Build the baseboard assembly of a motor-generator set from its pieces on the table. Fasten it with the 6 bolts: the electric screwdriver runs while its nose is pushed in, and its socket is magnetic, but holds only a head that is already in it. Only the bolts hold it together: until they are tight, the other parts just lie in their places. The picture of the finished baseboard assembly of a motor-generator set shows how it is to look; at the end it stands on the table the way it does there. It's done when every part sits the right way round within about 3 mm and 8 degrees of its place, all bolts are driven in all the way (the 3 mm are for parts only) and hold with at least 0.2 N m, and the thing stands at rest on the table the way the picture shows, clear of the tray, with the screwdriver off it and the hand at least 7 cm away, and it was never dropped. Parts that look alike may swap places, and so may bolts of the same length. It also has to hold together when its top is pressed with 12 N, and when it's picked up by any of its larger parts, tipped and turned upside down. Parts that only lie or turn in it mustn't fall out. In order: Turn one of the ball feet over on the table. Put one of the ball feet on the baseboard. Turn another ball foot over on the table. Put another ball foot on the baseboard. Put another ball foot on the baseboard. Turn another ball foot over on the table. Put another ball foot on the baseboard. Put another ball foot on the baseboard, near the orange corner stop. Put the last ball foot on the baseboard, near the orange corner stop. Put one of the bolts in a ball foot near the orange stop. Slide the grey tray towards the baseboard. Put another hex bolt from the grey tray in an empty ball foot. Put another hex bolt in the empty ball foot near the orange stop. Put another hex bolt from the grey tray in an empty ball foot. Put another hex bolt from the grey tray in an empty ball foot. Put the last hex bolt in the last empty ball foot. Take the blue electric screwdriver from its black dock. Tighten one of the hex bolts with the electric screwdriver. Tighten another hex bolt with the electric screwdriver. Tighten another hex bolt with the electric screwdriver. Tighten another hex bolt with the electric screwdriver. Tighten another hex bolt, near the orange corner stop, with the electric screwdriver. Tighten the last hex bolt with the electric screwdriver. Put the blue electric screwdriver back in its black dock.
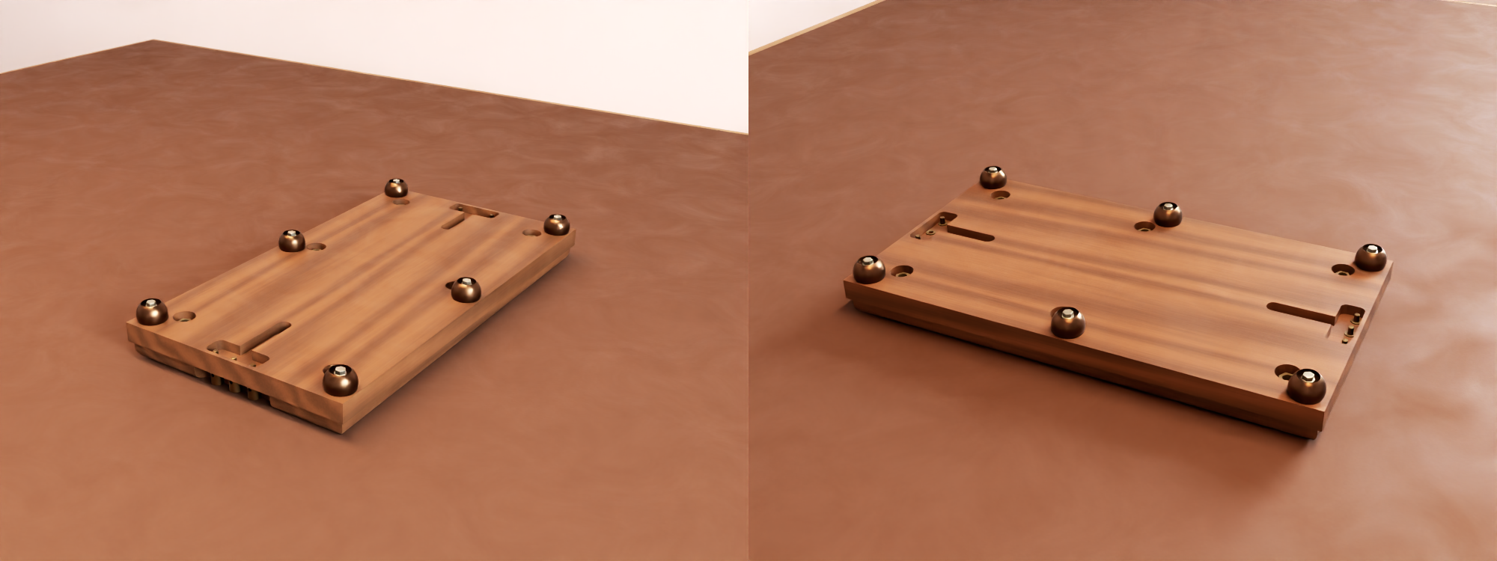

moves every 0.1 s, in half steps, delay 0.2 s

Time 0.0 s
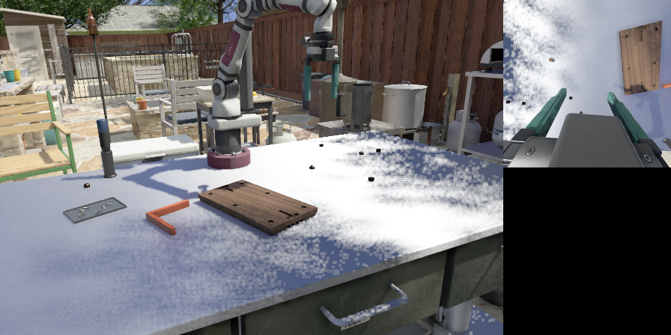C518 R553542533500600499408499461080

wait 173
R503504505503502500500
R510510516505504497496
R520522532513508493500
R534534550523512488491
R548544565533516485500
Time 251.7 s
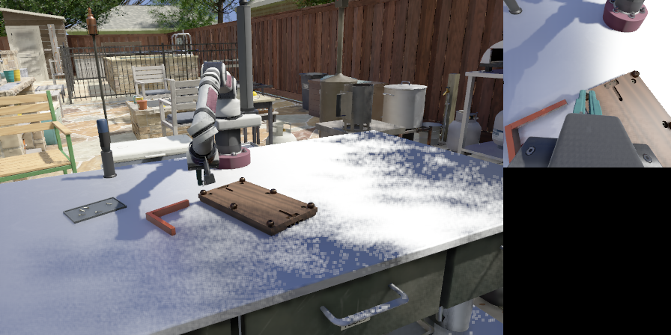C518 R462597508487574566598499520006

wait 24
R500506500
R498510499
R498512499
R500510500499500502500
R500508500
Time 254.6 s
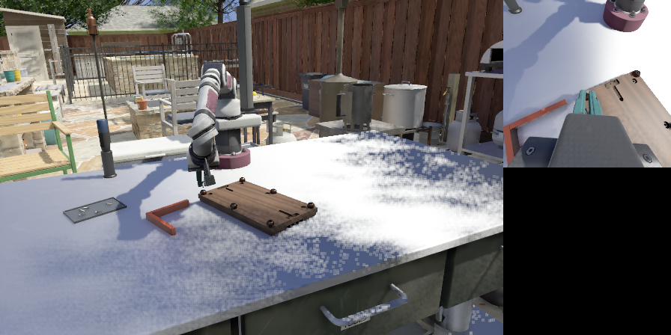C518 R462598508487574566598499520006

hold
R500504500
hold
R500502500
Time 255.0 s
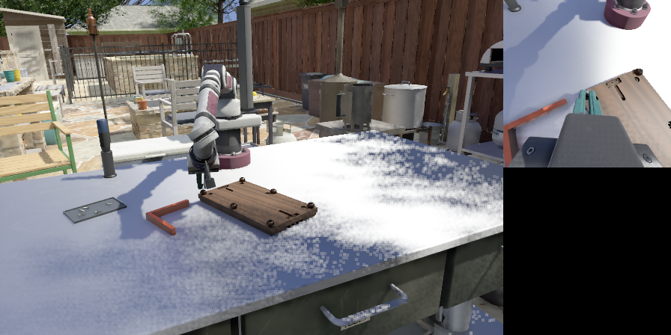C518 R462599508487575565598500520006

R500502500
hold
R500502500
R501502498
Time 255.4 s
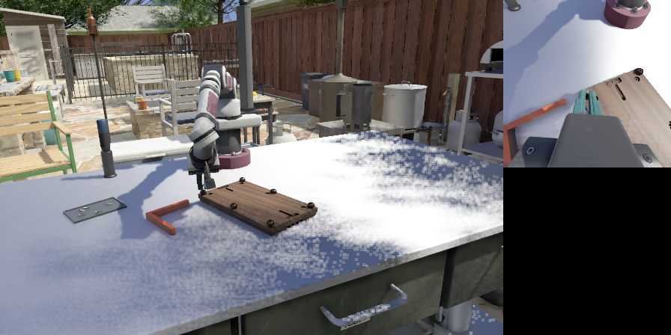C518 R462600508487575565598500520006

R500504500
R500504500
R500506500
hold
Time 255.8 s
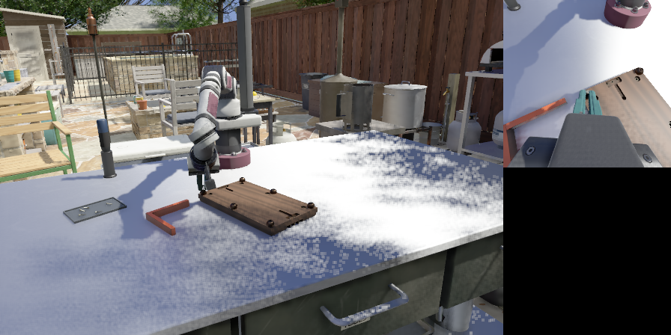C518 R462600508487575565598500520006

hold
hold
hold
hold
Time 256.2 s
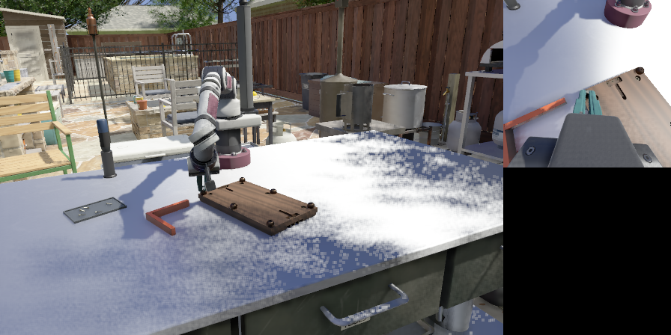C518 R462601508487575565598500520006

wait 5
R500502500
hold
hold
hold
R499500502500500500515
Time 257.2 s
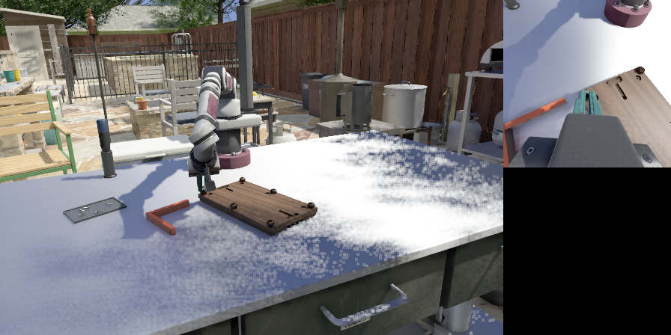C518 R462601508487575565598500520006

R499500502500500500509
R500500500
hold
hold
hold
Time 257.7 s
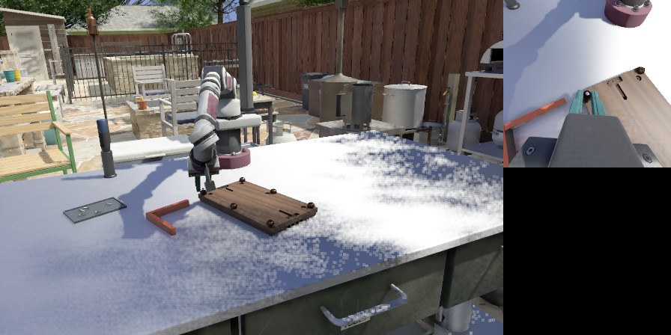C518 R462601508487575565598500520015

hold
hold
hold
hold
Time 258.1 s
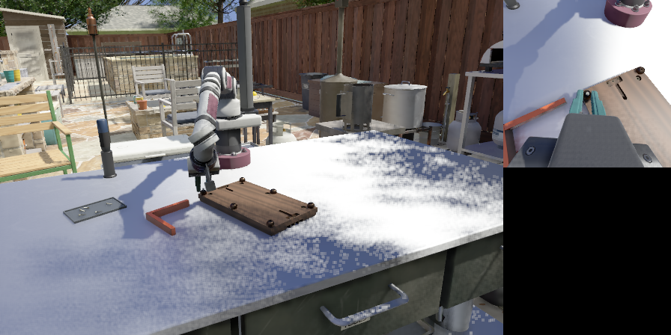C518 R462601508487575565598500520015

hold
hold
hold
hold
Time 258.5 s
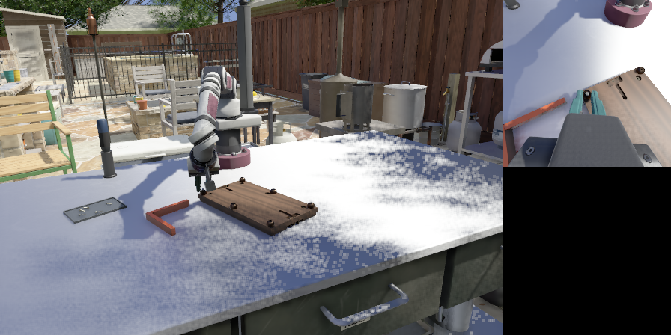C518 R462601508487575565598500520015

hold
hold
hold
hold
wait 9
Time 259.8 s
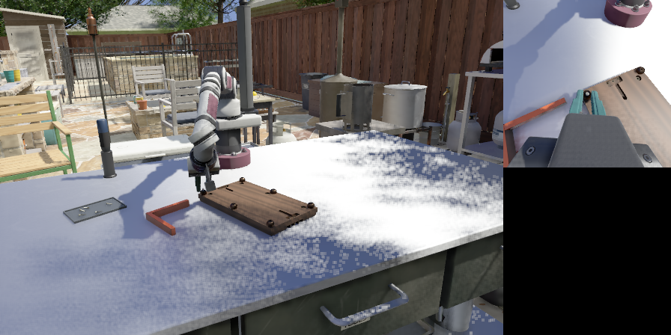C518 R462601508487575565598500520015

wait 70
R500490500
R498476499
R480464499494494495500
R452460502484488487500
R422470501475480480500
R400488499468474476500
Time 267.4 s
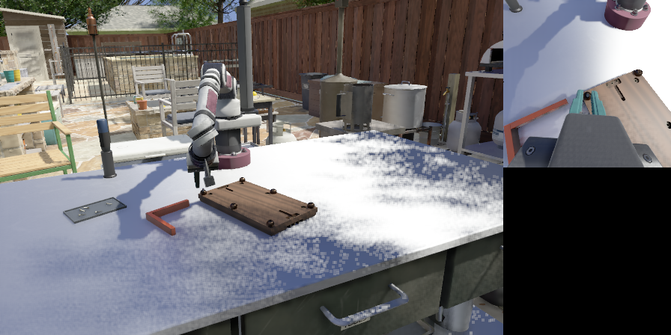C518 R460597508487576564598499521015

R389500498465472477500
R386504498462472480500
R384504497463472483500
R386502495463474485500
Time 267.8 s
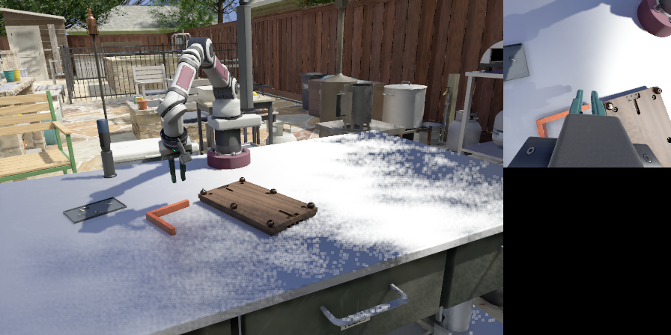C518 R439594508492590542591489540015

R386502495463476488500
R386502498465478490500
R399516501469480493500
R419538501477484497500
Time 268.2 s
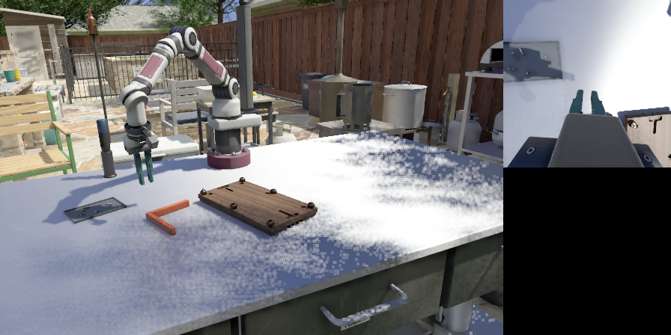C518 R419595507497598519582492556015

R450550501486490499500
R477546500
R494532498
hold
